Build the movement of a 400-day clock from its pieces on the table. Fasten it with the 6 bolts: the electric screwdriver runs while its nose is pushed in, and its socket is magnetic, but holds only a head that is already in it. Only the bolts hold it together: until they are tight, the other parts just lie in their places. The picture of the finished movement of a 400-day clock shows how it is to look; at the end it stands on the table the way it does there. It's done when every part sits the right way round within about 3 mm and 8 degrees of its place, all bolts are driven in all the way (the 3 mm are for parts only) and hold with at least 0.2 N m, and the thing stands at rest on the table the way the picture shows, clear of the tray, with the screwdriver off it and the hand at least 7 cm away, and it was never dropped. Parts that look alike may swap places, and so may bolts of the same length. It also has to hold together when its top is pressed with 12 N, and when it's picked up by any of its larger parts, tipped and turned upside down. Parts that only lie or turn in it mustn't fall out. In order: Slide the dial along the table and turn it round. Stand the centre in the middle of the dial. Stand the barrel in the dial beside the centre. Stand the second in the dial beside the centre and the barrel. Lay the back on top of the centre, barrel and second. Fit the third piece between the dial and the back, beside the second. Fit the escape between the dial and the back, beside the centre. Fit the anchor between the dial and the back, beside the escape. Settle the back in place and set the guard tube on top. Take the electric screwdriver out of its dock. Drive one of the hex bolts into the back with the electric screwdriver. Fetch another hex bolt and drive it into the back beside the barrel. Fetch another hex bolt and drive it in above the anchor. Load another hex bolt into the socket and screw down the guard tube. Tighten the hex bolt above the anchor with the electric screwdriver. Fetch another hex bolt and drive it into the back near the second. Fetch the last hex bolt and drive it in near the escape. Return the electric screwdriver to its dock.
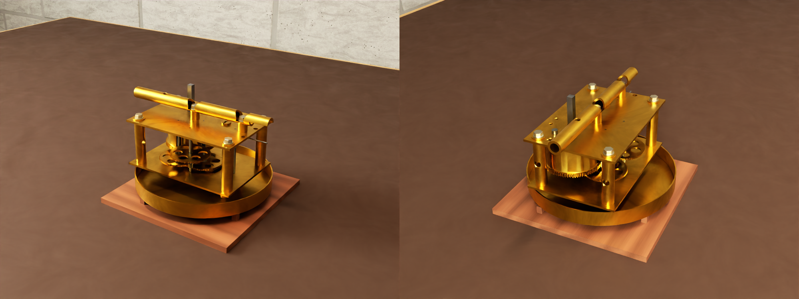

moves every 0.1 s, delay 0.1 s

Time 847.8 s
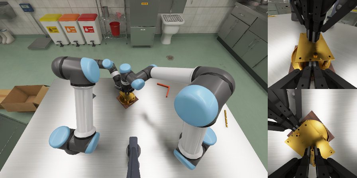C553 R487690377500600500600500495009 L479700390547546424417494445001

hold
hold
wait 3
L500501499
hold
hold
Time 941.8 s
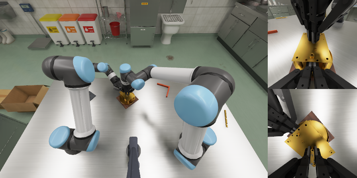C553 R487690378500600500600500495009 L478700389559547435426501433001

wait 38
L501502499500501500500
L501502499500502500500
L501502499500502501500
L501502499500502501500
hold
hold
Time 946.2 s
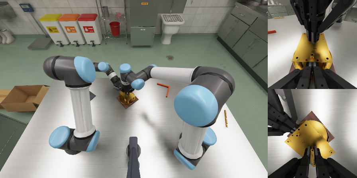C553 R487690378500600500600500495009 L478700389557547433424500435001

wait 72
L501501499
R500501500499500499500
R500500500
hold
L501500499
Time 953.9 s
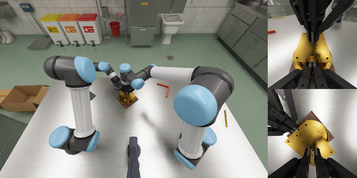C553 R487690378501600499600499495009 L478700389557547433424500436001

hold
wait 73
R500501500
L501500500
hold
hold
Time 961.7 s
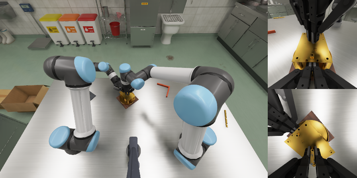C553 R487690378501600499600499495009 L478700389557547433423500436001

hold
L500500500
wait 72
L500500500500499500500
L501500499500498500500
R501501500 L501500499500497500500
hold
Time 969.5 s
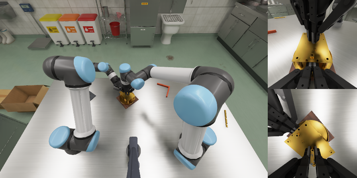C553 R487690378501600499600499495009 L478700389558548434425500434001

hold
hold
hold
hold
hold
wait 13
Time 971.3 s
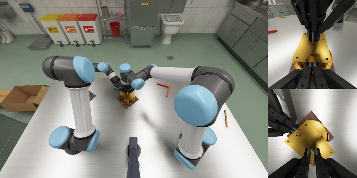C553 R488690378501600499600499495009 L478700389559547434426500433001

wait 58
L500500500500502500500
L501500500500505500500
L501500500500506500500
hold
hold
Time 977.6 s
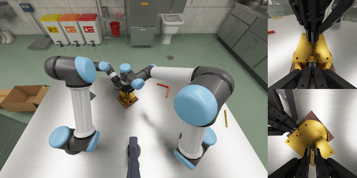C553 R488690378501600499600499495009 L478700389555548431422500438001

hold
R500501500
hold
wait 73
L500501500500498500500
L500502500500496501500
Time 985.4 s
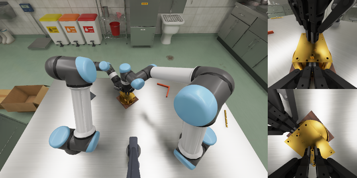C553 R488690378501600499600499495009 L478700389554548431422500438001

hold
hold
hold
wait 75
L500501500501500500514
L500501500501500500503
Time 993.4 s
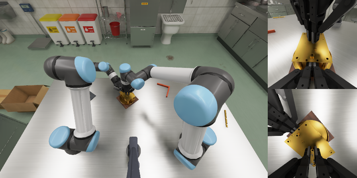C553 R488690378501600499600499495009 L478700389556547432424499436001

hold
hold
hold
hold
hold
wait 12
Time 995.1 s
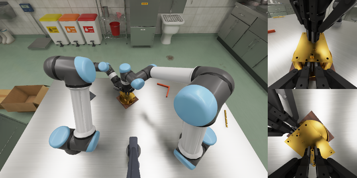C553 R488690378501600499600499495009 L478700389556548433424499436008

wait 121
L498498503
L494495507
L491493510
L490492512
L490494512497500498500
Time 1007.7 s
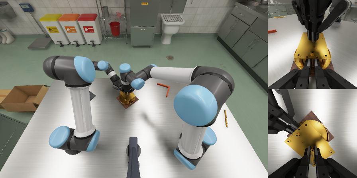C553 R488690378501600499600499495009 L476698392556548433424500435008

L491496512494500495500
L492500509490500492500
L494502506488500490500
L496505504487500489500
L497505504486500488500
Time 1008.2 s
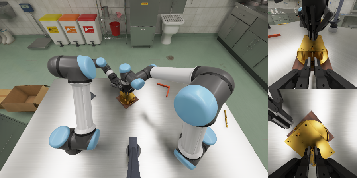C553 R488690378501600499600499495009 L471697397561534428424499435008

L496505504486501488500
L496505504487501488500
L498503503491500492500
L499502501
hold
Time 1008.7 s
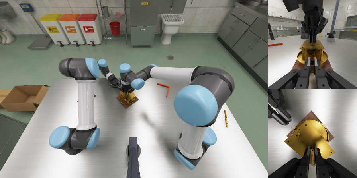C553 R488690377501600499600499495009 L470699399564506424423500436008

hold
hold
hold
hold
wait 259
L499500500500499500526
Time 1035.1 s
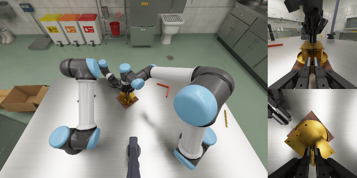C553 R488690378501600499600499495009 L470699399564505423423500436008

L494500496500494500500
L488499491500487500500
L483499489501483501500
R500501500 L482499489501482502500
L485499486501481502500
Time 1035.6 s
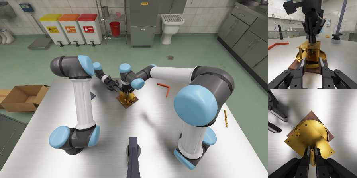C553 R488690378501600499600499495009 L464699396578505437437500422034

L491500481501481501500
L496500476501482501500
L499500473501482501500
L501501473500483501500
L502502474500484501500
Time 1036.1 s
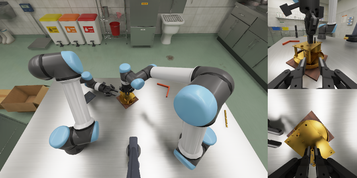C553 R488690378501600499600499495009 L461699384594506468467500405034

L502501479500487501500
L501500484501490501500
L501500492
L501500497500498500500
L500500500
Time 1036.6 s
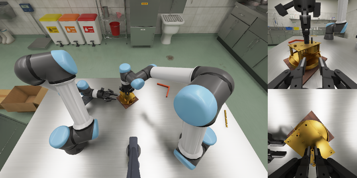C553 R487690378501600499600499495009 L461699375599507485485500401034

hold
hold
hold
hold
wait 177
L499500502500499501503
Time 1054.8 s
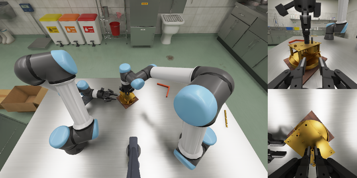C553 R487690378501600499600499495009 L461699375599506486486500401034

R501501500 L498500508499497501500
R501501500499500501500 L496500514497494501500
L495500516497492501500
L495500516497491501500
L496501517497492501500
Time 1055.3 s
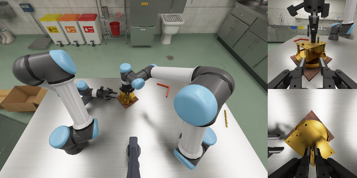C553 R488690378500600498600500495009 L460699381600508495495496400037

L499501515498493501500
L505500509499495501500
L509500504
L509499502
L506499501
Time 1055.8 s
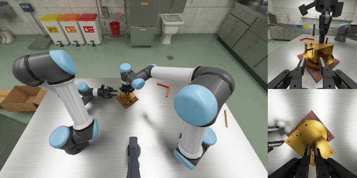C553 R488690378500600498600500495009 L461700387600509503503493400037

L503499500
L501500499
hold
hold
hold
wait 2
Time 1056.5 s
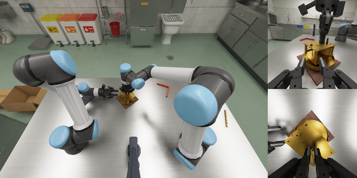C553 R488690378500600498600500495009 L463699387600509503504493400037

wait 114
L501500500
L504500500
L506500500
L506501501
L505501501
L506500501
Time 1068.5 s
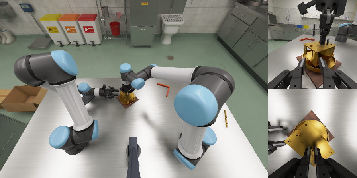C553 R488690378500600498600500495009 L465699387600509503503493400037

L506500500
L505500500
L505499500
L505499500501500500500
L506500500
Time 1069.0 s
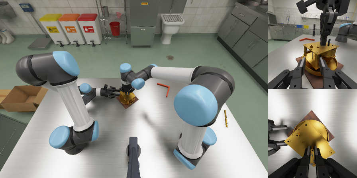C553 R488690378500600498600500495009 L468699387600509503503493400037

L506500501
L505500501
L504500500
L504500500
hold
